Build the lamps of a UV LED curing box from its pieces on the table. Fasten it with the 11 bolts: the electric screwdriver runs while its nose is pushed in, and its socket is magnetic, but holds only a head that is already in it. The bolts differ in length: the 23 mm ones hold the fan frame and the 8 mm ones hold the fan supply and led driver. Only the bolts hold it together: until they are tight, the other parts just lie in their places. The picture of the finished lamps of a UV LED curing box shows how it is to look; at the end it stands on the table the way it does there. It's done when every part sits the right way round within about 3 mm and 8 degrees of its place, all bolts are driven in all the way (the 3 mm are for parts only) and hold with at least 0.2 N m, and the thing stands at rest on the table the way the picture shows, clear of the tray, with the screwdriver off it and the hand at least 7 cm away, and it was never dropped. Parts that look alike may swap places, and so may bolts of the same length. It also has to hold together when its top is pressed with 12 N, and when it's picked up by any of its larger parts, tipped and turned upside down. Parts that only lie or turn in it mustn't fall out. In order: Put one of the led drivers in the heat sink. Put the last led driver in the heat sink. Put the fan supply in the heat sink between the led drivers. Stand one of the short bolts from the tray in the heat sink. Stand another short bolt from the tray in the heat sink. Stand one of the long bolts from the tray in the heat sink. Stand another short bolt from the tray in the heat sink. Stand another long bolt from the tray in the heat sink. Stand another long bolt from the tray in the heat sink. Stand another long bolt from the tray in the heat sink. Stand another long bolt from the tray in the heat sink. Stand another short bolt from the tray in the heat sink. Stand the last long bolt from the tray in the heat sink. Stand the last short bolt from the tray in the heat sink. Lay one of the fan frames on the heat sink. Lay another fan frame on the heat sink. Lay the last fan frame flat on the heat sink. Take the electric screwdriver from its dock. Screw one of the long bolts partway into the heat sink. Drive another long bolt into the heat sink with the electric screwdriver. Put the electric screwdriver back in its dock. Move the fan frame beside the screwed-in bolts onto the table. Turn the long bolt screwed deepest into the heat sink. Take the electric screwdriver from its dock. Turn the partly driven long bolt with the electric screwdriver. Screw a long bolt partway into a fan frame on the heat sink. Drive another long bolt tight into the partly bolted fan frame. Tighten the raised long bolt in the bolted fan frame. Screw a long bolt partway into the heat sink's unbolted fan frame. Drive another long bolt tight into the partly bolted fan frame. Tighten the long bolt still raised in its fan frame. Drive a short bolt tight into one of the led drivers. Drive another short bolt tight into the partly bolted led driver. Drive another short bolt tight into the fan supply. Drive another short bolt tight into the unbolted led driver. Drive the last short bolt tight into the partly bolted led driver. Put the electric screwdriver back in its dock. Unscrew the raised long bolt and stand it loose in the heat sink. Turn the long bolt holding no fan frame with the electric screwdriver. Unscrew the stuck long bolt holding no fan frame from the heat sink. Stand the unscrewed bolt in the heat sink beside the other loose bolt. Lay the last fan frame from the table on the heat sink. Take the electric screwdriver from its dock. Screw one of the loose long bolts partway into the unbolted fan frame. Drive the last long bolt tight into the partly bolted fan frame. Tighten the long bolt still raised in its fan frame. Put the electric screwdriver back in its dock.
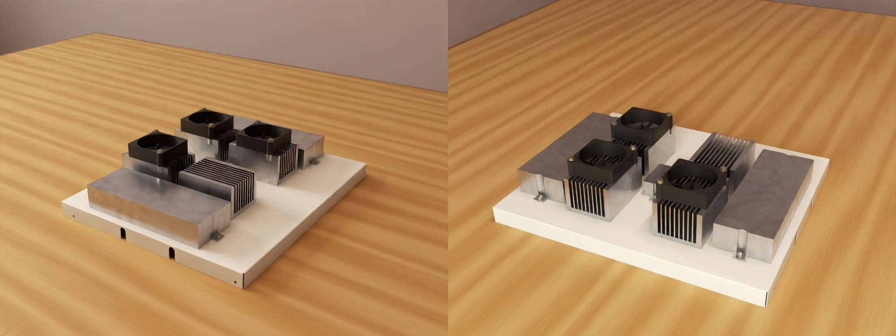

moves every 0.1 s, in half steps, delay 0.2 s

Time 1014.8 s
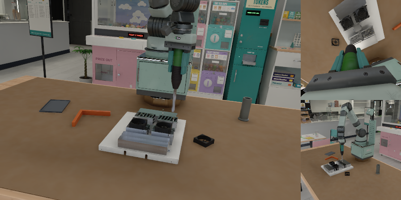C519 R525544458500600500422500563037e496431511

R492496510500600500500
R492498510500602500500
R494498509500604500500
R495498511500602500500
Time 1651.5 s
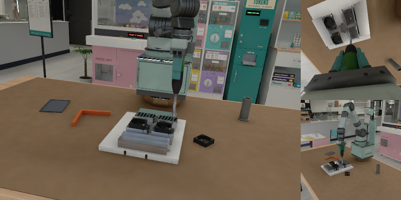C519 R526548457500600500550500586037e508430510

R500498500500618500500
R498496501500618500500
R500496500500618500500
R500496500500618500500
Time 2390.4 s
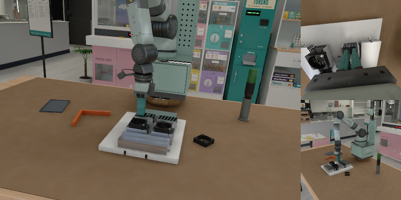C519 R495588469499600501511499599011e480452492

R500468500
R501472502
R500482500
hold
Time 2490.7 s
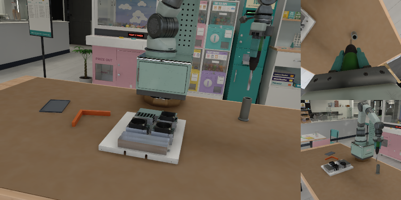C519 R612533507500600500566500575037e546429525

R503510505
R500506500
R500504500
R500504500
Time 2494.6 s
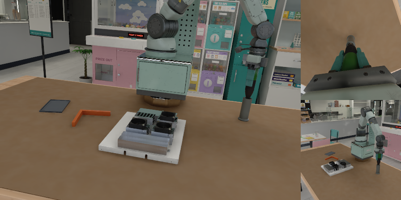C519 R613564509500600500564500577037e563442516

R499506498
R499506498
R500508500
R500506500
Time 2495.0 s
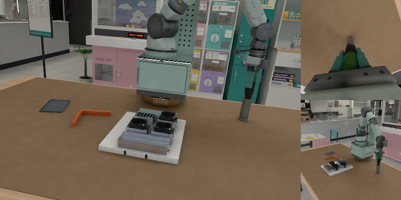C519 R613566509500600500564500577037e564443516

R500506500
R500506500
R500498500
hold
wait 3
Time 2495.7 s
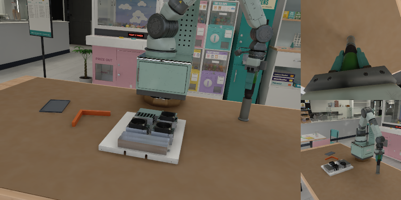C519 R613567509500600500564500577037e564443516

hold
hold
R500500500500500500521
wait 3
R500498500
R498484501
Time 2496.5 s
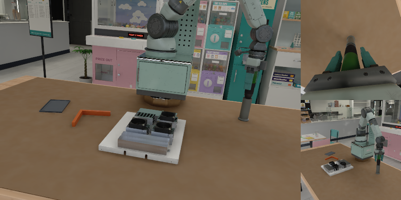C519 R613567509500600500564500577058e564443516

R498466501
R500448500
R500440500
R501434502
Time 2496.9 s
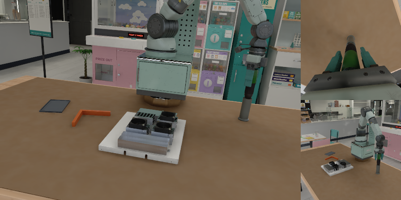C519 R613561509500600500564500577058e561440517

R500436500
R500438500
R500440500
R500452500
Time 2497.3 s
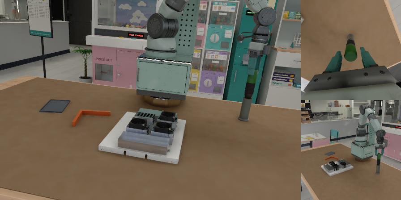C519 R613547509500600500564500577058e554434521

R500462500
R499480498
hold
hold
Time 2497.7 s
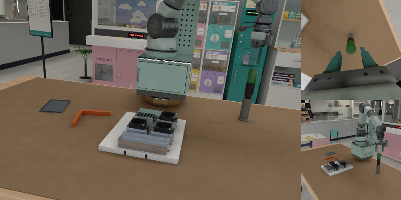C519 R613539509500600500564500577058e550431523

hold
hold
hold
hold
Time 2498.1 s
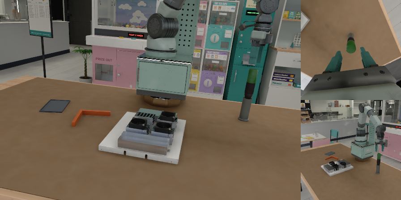C519 R613539509500600500564500577058e550431523

hold
hold
hold
hold
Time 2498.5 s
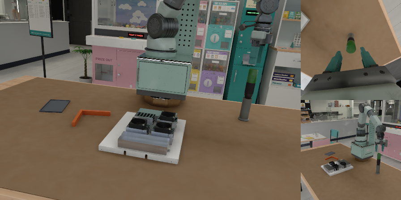C519 R613539509500600500564500577058e550431523

done
